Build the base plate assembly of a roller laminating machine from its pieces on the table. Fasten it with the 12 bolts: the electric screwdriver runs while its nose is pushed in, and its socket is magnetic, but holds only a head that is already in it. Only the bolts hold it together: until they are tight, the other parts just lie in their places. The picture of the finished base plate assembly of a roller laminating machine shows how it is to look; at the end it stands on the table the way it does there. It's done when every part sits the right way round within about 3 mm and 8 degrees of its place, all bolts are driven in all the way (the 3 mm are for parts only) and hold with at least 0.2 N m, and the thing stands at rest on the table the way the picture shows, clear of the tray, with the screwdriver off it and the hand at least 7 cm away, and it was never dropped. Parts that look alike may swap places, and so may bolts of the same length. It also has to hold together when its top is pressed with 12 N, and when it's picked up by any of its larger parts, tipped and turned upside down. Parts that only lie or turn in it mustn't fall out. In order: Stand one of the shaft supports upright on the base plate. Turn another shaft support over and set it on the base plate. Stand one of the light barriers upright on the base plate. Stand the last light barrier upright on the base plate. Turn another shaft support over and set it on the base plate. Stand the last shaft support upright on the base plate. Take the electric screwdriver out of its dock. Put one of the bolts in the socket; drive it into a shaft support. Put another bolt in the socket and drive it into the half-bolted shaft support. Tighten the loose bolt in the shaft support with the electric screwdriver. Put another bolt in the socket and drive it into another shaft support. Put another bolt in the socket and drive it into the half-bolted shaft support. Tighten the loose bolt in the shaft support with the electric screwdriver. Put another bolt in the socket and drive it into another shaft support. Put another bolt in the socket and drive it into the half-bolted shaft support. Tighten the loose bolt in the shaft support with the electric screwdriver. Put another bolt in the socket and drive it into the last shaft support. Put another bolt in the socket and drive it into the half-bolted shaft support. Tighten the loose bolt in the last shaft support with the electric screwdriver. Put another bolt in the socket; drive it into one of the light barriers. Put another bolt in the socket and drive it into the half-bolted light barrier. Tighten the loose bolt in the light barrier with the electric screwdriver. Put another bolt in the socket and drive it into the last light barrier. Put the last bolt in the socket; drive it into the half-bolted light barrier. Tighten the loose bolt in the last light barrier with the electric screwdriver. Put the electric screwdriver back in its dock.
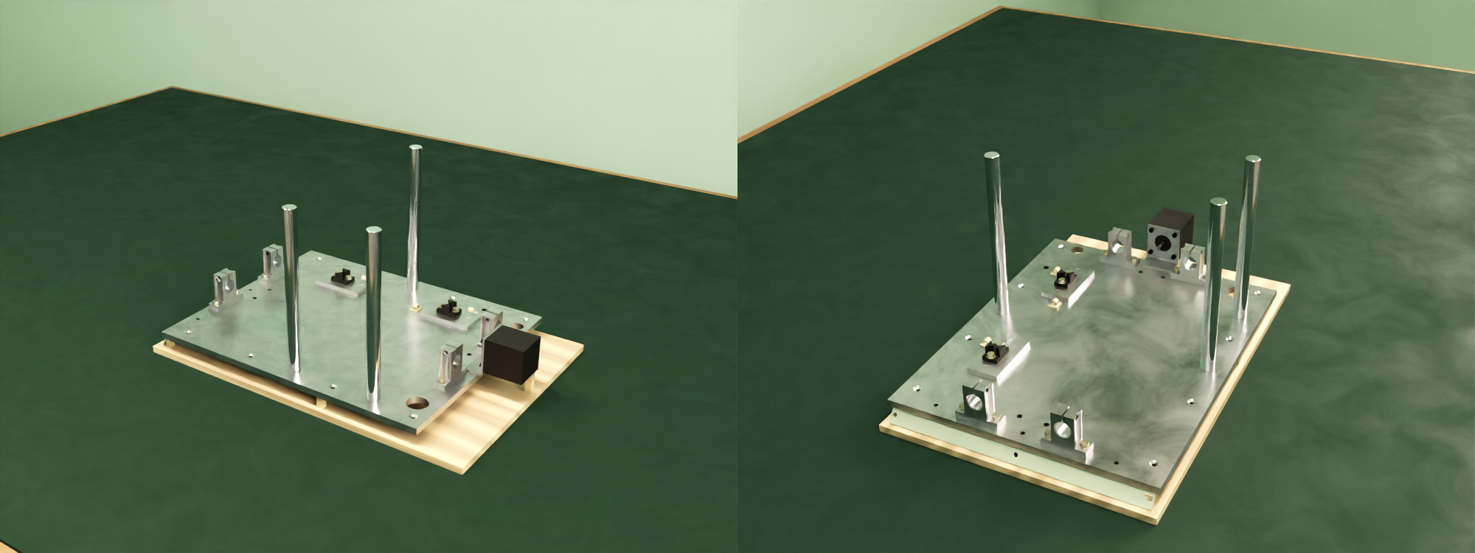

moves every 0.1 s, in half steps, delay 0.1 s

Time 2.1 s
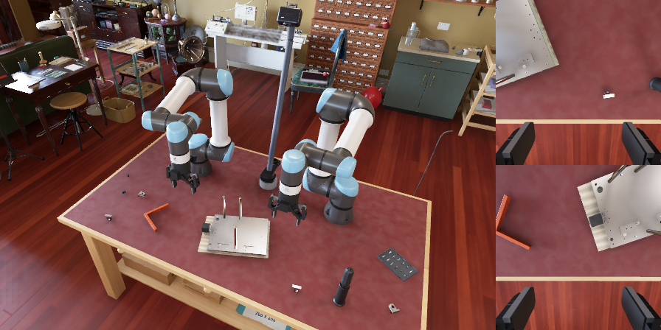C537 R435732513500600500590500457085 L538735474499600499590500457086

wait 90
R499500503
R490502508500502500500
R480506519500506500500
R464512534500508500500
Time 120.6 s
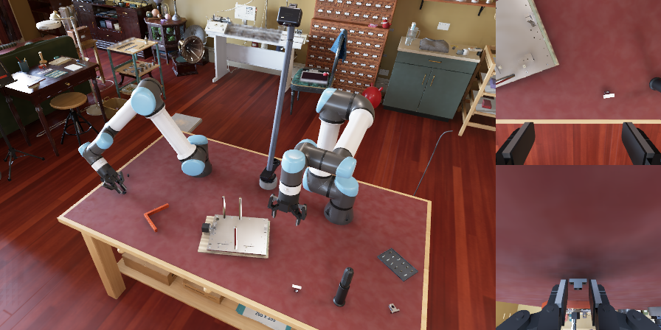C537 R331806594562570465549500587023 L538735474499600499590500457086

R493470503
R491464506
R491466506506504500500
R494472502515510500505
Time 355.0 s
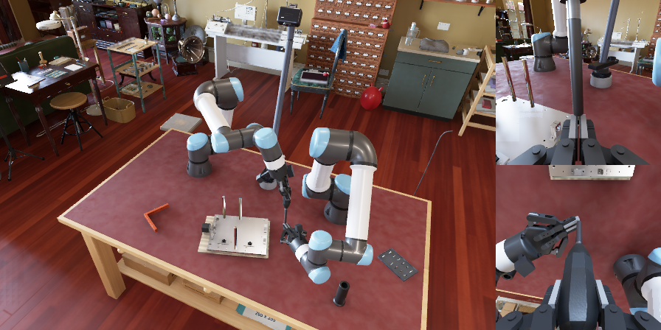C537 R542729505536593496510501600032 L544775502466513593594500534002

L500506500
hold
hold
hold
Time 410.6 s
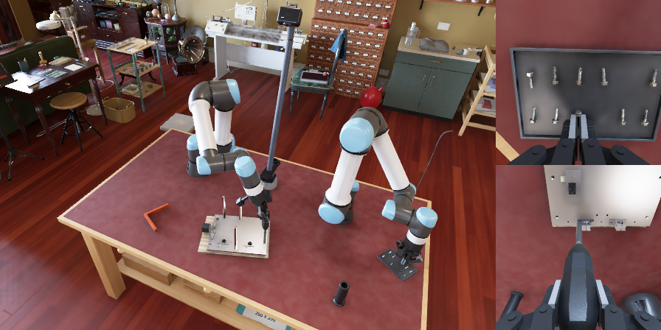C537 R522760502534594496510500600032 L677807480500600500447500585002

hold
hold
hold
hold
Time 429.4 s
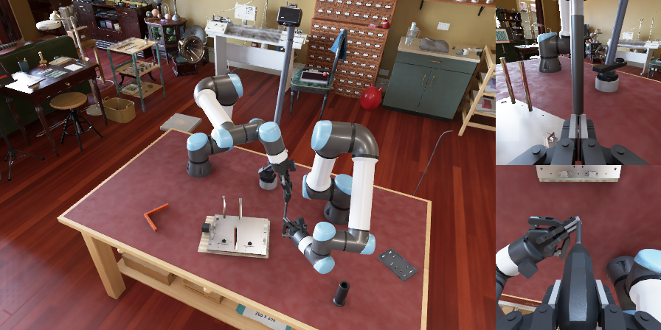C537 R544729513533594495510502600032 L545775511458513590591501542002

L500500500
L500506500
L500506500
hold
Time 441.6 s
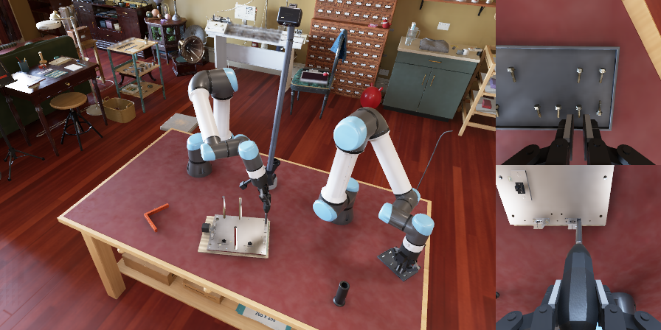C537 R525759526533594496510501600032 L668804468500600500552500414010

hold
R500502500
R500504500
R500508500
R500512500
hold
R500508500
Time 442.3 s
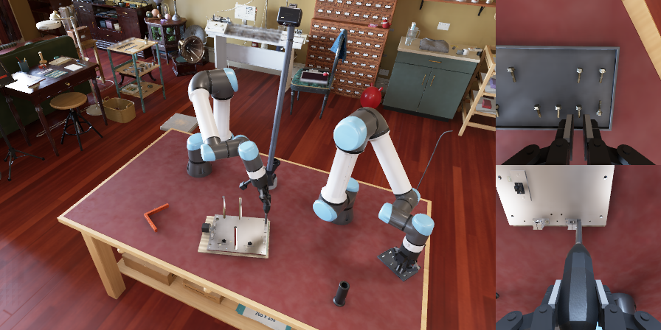C537 R525760526533594496510501600032 L668804468500600500552500414010

hold
hold
hold
hold
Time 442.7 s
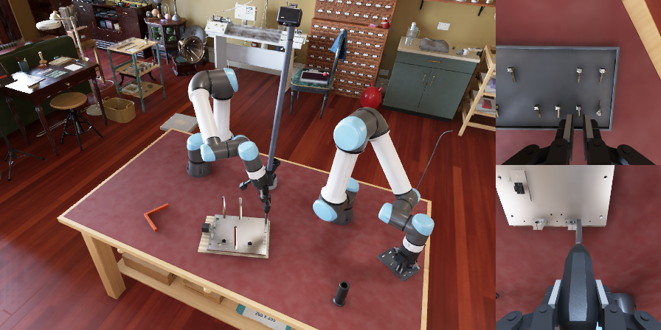C537 R525760526533594496510501600032 L668804468500600500552500414010

hold
hold
hold
hold
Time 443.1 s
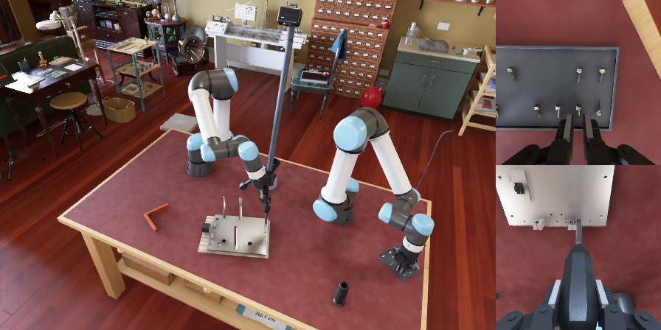C537 R525760526533594496510501600032 L668804468500600500552500414010

hold
hold
hold
hold
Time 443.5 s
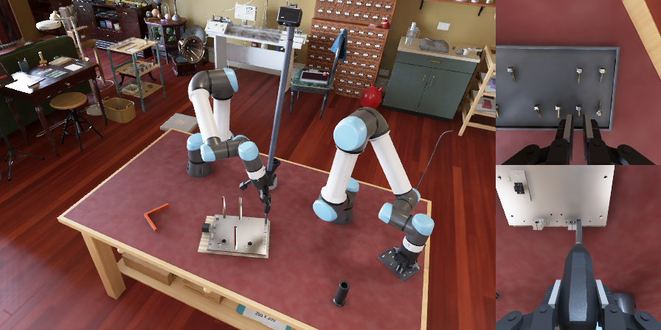C537 R525760526533594496510501600032 L668804468500600500552500414010

hold
hold
hold
hold
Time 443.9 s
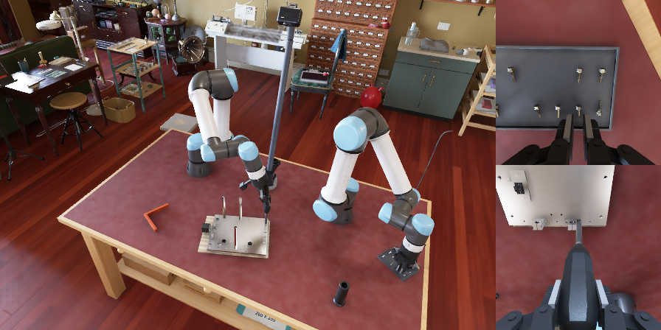C537 R525760526533594496510501600032 L668804468500600500552500414010

hold
hold
hold
hold
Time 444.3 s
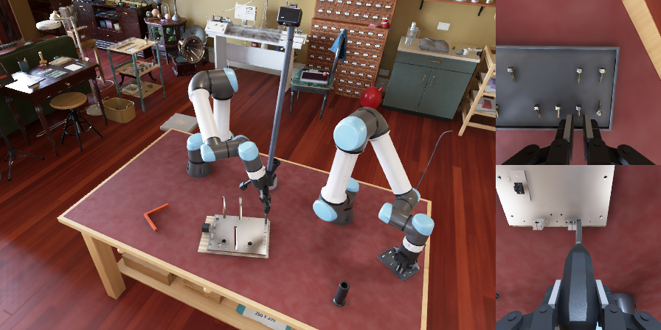C537 R525760526533594496510501600032 L668804468500600500552500414010

hold
hold
hold
hold
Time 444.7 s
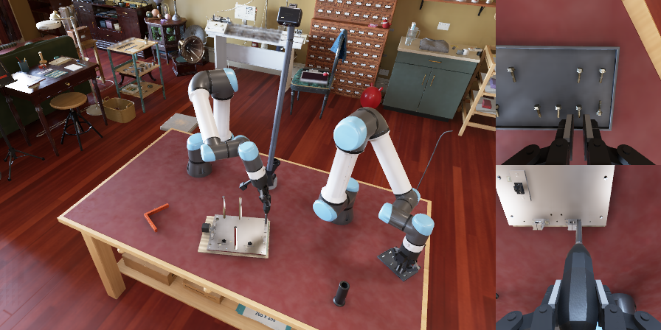C537 R525760526533594496510501600032 L668804468500600500552500414010

hold
L500502500
L499504498
L499508498
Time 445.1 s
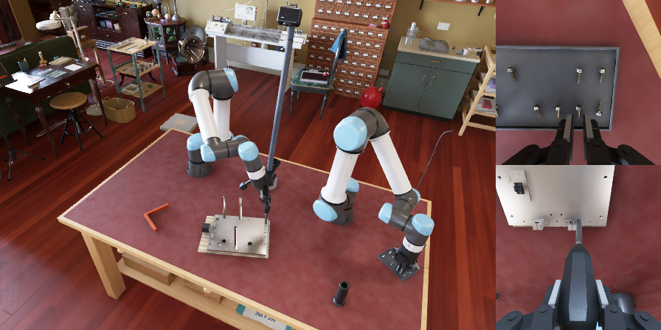C537 R525760526533594496510501600032 L668804468500600500552500414010

L500512500
L500510500
L500508500500500500503
L500504500500500500503
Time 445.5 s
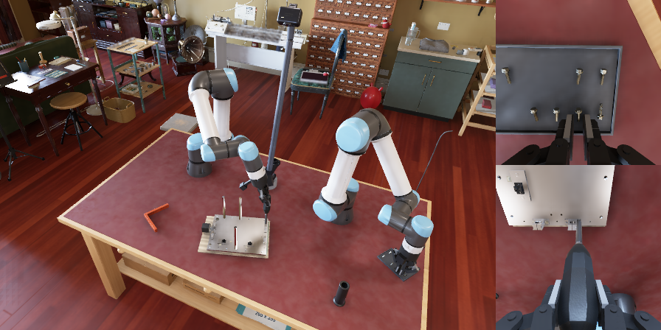C537 R525760526533594496510501600032 L668806468500600500552500414010

L500502500500500500494
hold
hold
hold
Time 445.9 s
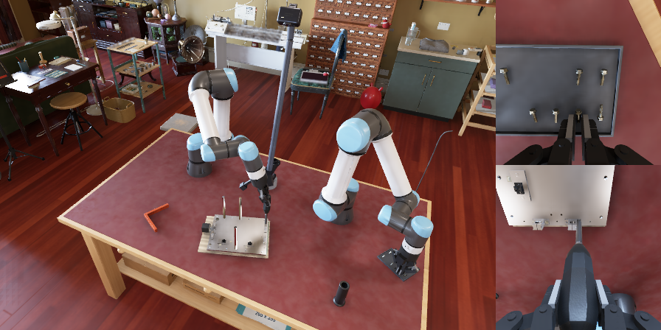C537 R525760526533594496510501600032 L668806468500600500552500414007

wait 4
L503500501
L506500504
hold
L503502501500500500493
L500504500
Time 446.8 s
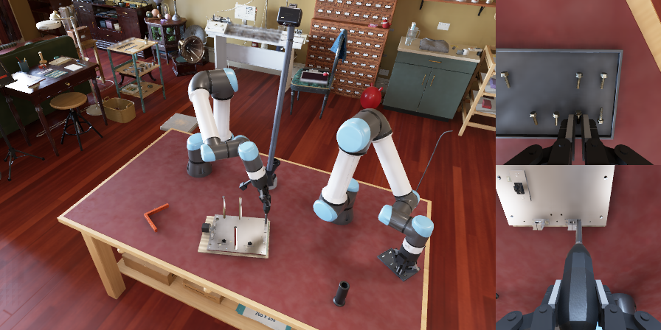C537 R525760526533594496510501600032 L669806468500600500552500414006

hold
hold
hold
hold
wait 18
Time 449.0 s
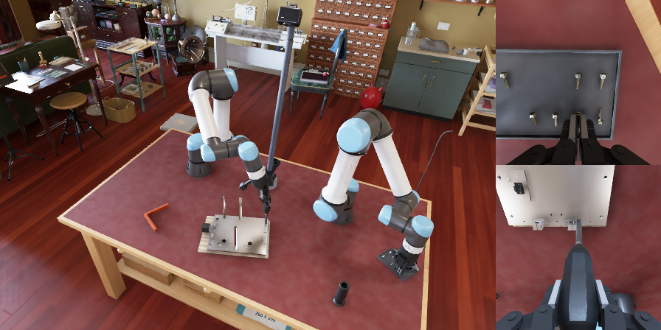C537 R525760526533594496510501600032 L669807468500600500552500414002

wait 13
R500502500 L500500500
R500498500 L500496500
R500490500 L498486501
R500482500 L494478502501498502500
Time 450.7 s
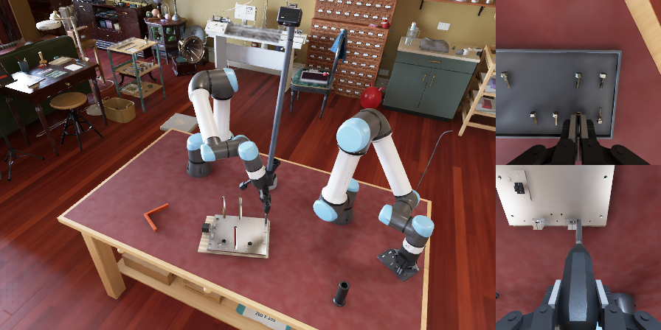C537 R525759526533594496510501600032 L669806468500600500552500414002

R500470500 L483472505503494507500
R500464500 L473468509507492512500
R505458496 L460464512511488517500
R512452493 L448466515515484522500
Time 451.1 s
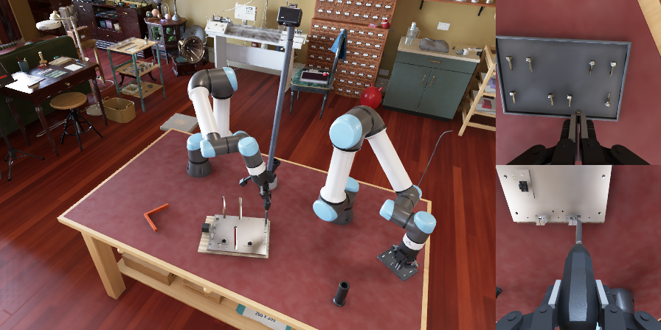C537 R525753526533594496510501600032 L664799470494600503556506417002

R522446485 L442468517520482522500
R532440478 L438468518522480521500
R546438471 L437470519523480521500
R557438464 L435472520527480519500
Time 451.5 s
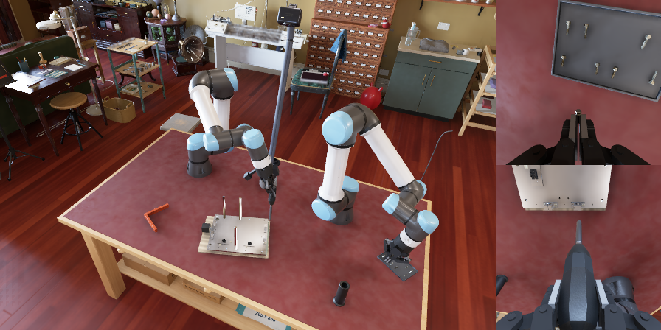C537 R531741522533594496510501600032 L651793473478596514565525428002

R552450464 L437476521528482517500
R547462468 L435478522530482516500
R537474474 L435478520531482513500
R524486484 L435480520530482511500
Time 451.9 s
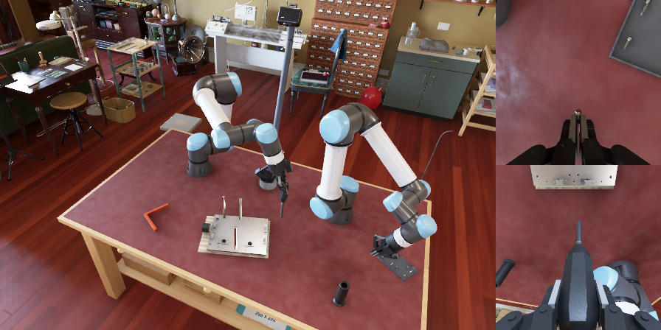C537 R542731515532595496510500600032 L637787478465589530570546445002

R512492493 L435482520532484509500
L435484520533484506500
L435484520534486504500
L433486521534486504500
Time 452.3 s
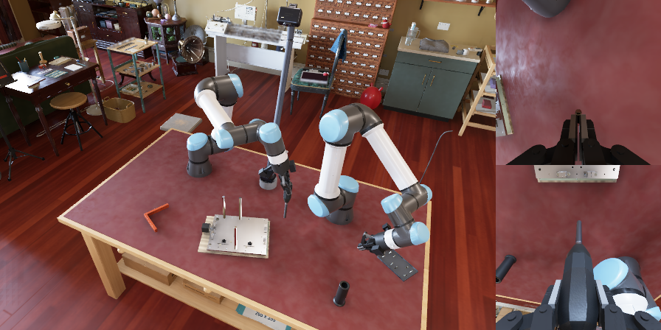C537 R544730514533594496510501600032 L622784482456578544573559467002

L435490520534486499500
L435490520533486497500
L435490520533488497500
L435492520535490497500
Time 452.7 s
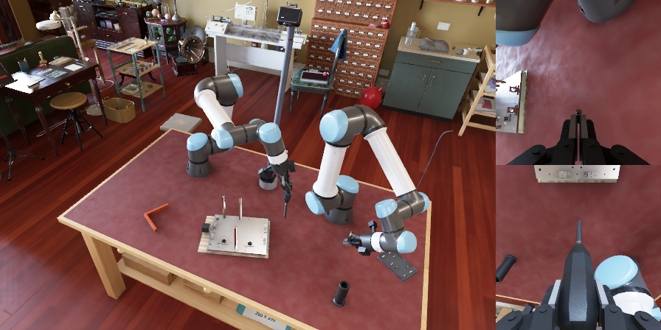C537 R544730514533594496510501600032 L608781487452566558576564490002

L435494520535490495500
L435496520533490491500
L435496520532492489500
L435498520532492489500
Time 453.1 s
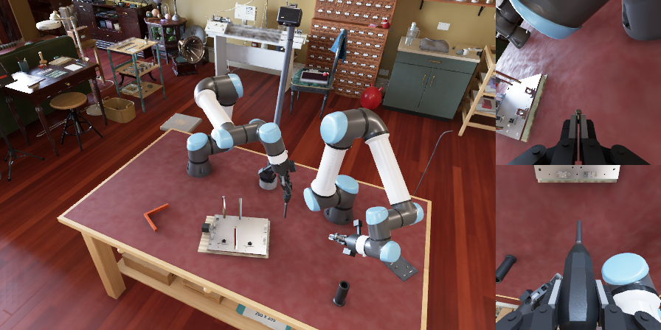C537 R544730514533594496510501600032 L593780492452553570580559511002

L435500520532492489500
L435500520533494487500
L437500519533494485500
L437502519531494485500
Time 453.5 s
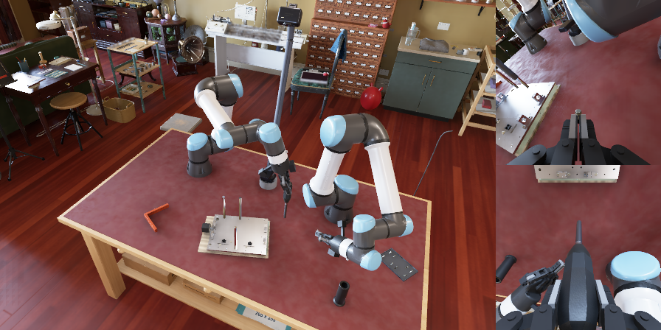C537 R544730514533594496510501600032 L578780496453540579585545528002

L435504520530496484500
L434506518532498483500
L434506518531498481500
L435506520529498482500
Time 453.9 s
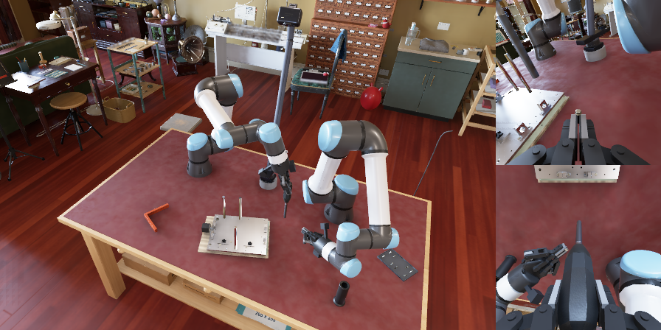C537 R544730514533594496510501600032 L564781500456526586589526538002

L439506520527498481500
L444506521525498481500
L451502524520498485500
L463496526514498492500
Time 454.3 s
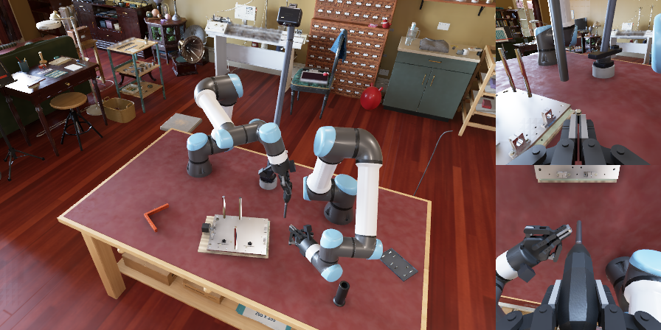C537 R544730514533594496510501600032 L551782505459515590591505541002

L473494524507498495500
L481492523
L492492518
L496494510500500500500
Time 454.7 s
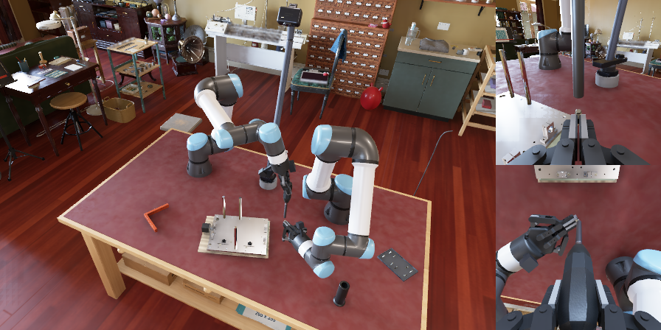C537 R544730514533594496510501600032 L545780511458512590591500542002

L498498505
hold
L500500500
hold
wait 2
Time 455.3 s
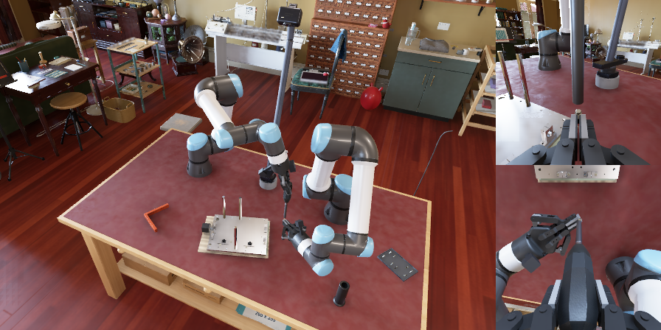C537 R544730514533594496510501600032 L545779512458512590591500542002

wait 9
L500496500
L500490500
L501488497
L501488497
L500490500
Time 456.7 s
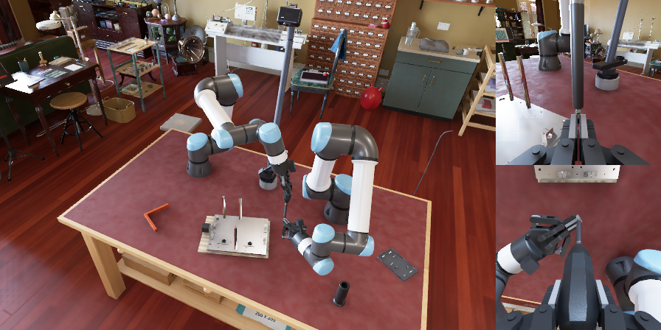C537 R544730514533594496510501600032 L545778511458513590591500542002

L498492501
L500492500
L500488500
L500486500
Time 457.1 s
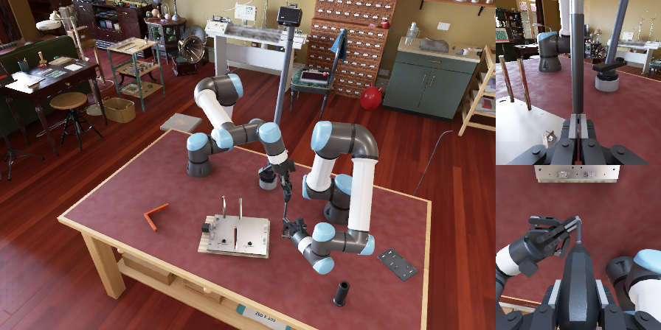C537 R544729514533594496510501600032 L545776511458513590591500542002

L500488500
hold
hold
L501500502
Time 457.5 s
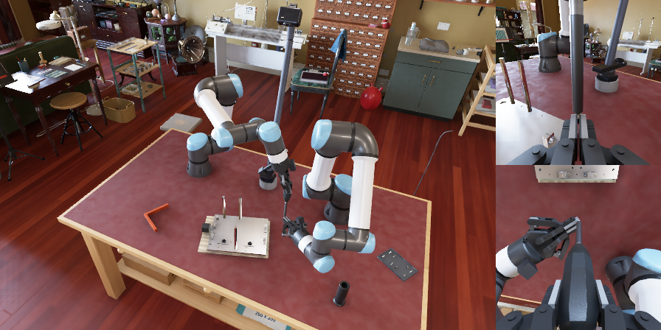C537 R544729514533594497510500600032 L545774511458513590591500542002

L499508503
R501506497 L499508503
hold
hold
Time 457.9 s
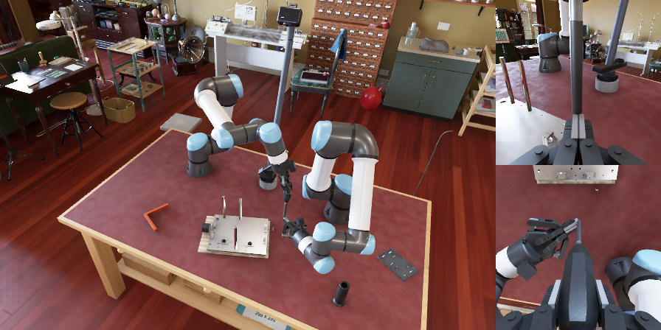C537 R544730514533595497510500600032 L545775511458512590591500542000

hold
R500498500500500500500 L500500500
hold
hold
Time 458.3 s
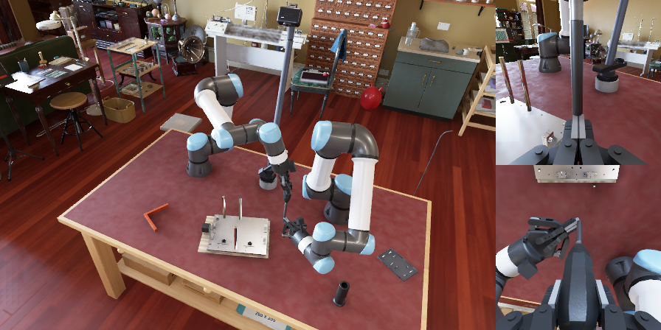C537 R544730514533594497510500600032 L545776511458512590591500542000

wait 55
R500496500
R500490500
R494482500
R487476501
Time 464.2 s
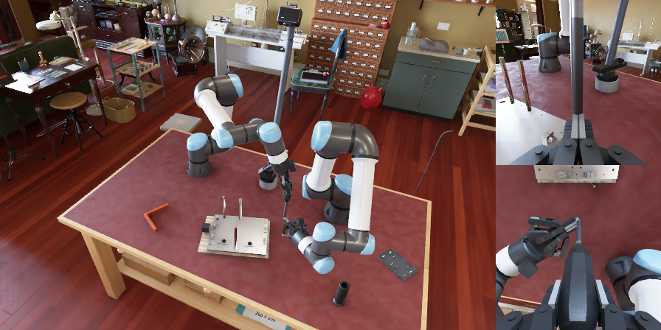C537 R544729514533594496510500600032 L545776511458512590591500542000

R472472500
R453472502
R432476502 L498500501497502499500
R412480501501500502500 L497502503494506496514
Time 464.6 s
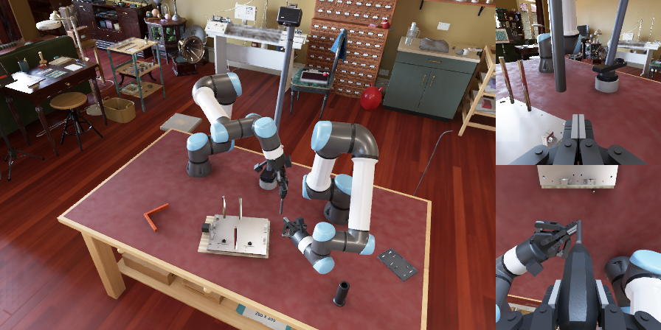C537 R538724514533594496510501600032 L545776511458512590591500542000

R399484502 L495508509487514490506
R396488503 L490512513476520484500
R396488503 L485516517468524479494
R394488504 L484520519460528475500
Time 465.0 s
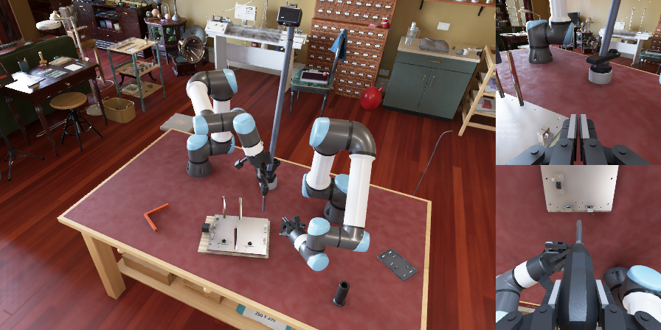C537 R517720514533594496510501600032 L544777513468524592594497534003

R396490503 L483524518453528476500
R393490502 L483524518449526475504
R393492502 L486526514445520477500
R397496501 L487528512443514482500
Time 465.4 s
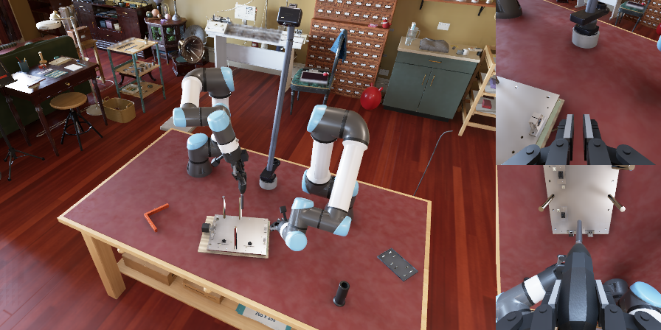C537 R493718515533594496510501600032 L540782517494557582598487516009

R406496501500500500500 L486530512440510485500
R418496501 L487530512438506491500
R440494501 L488530507438502497500
R460496501 L486532508439498503500
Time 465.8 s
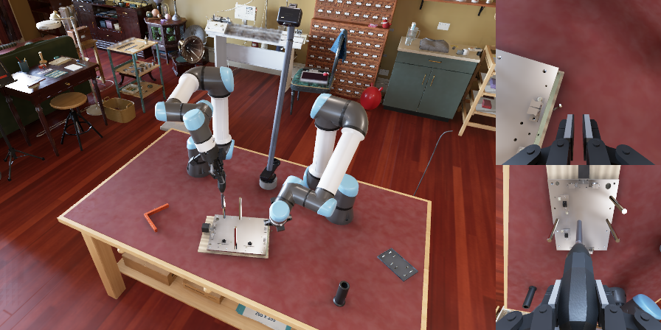C537 R473718516533594496510501600032 L537788519508586550597482515009

R478498500 L488530507443496508500
L491524506452494509500
L495518504463494509500
L496514501475496508500
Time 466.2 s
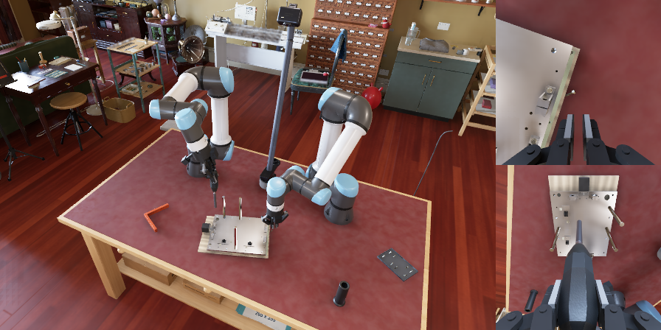C537 R467717516533594496510500600032 L534794521504599512597493523009

L498508501487498505500
hold
hold
L502502499
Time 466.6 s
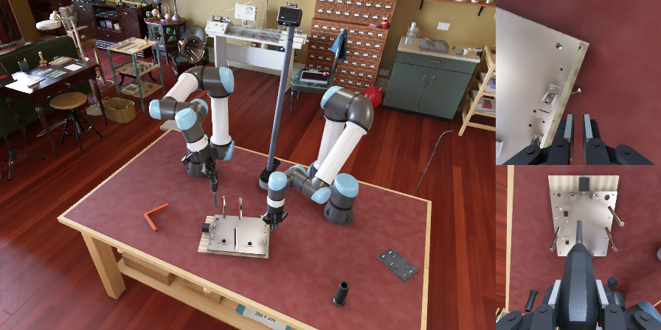C537 R467717516533594496510500600032 L533796521500600500597500526009

hold
hold
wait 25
L500500500500502500500
L500498500500508500500
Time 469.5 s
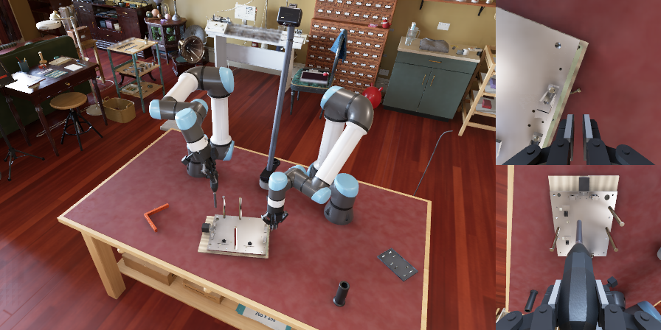C537 R467717516533594496510500600032 L533796521500600500597500526009

L501496502500516500505
L501494502501528502500
L499490503501540502500
L500488504500550500497
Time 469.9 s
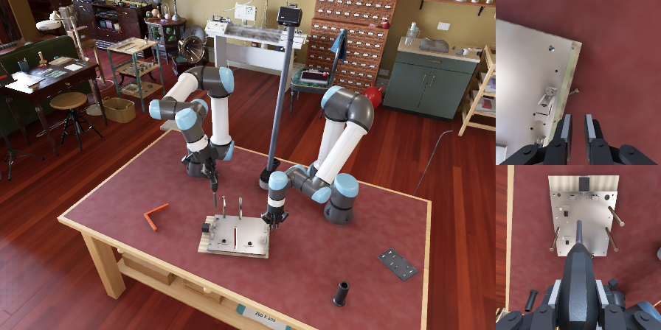C537 R467717516533594496510500600032 L533796521500600501599500513014

L502488506500556500500
L502488506501560502500
L500490506501562502500
L501494508500562500500
